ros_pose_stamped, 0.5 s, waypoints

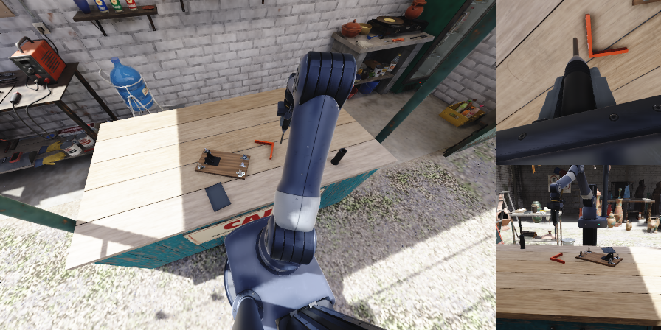R 557 -246 1044, 14 -5 -99, 35 94 0, 32. Base. Camera 10 130 1604, 54 -18 -82, -31 -95 0
pose: {position: {x: 0.5572, y: -0.2459, z: 1.0443}, orientation: {x: 0.179, y: 0.981, z: -0.012, w: 0.072}}
gripper: {position: 0.0322}
base: {forward: 0.0000, left: 0.0000, turn_left: 0.000}

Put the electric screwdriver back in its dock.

pose: {position: {x: 0.4825, y: -0.4199, z: 1.0549}, orientation: {x: 0.324, y: 0.943, z: -0.026, w: 0.068}}
gripper: {position: 0.0003}
base: {forward: 0.0000, left: -0.0001, turn_left: 0.000}
